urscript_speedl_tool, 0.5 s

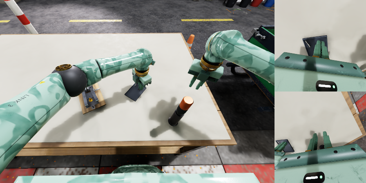R 272 404 323, 0 100 0, 88 0 -48, 20. L 22 507 390, 0 100 0, 56 0 -83, 2. Base. Camera 524, 0 81 58, 100 0 0

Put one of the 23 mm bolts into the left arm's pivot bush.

speedl(in_tool([0.000, 0.000, 0.000, 0.00, 0.00, 0.00]), a=5) # right
rq_move(209) # right
speedl(in_tool([-0.002, -0.005, -0.132, 0.00, 0.00, 0.00]), a=5) # left
rq_move(255) # left
set_base([0.000, 0.000, 0.000])
